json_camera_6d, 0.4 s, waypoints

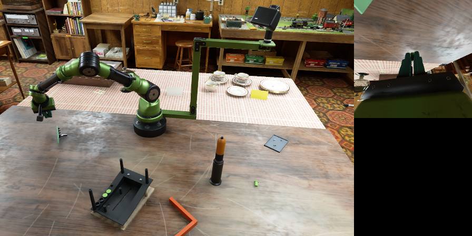R -656 -17 1261, -23 45 87, -92 19 -34, 11. Camera 1515, 2 -84 -55
{"arm": {"position": [-0.656, -0.017, 1.261], "rotation": [0.320, 0.874, -0.366, -0.920, 0.195, -0.340], "gripper": 0.011}}

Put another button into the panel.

{"arm": {"position": [-0.576, 0.002, 1.183], "rotation": [0.338, 0.598, -0.727, -0.939, 0.168, -0.299], "gripper": 0.009}}
